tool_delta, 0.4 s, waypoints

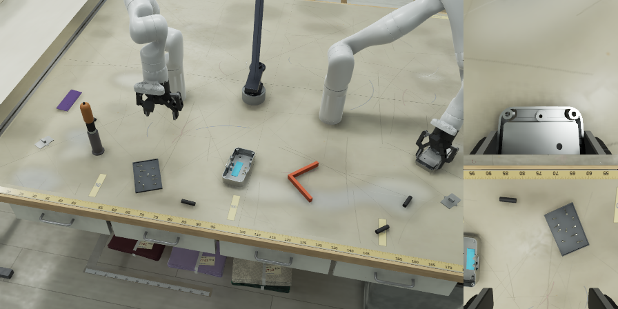R -236 1027 1169, 0 100 0, -98 0 21, 85. L 715 1307 1222, -31 91 -29, -69 0 72, 74. Camera 1328, -1 72 69, 100 1 0

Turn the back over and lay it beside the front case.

R500500500 L504501491500500500486
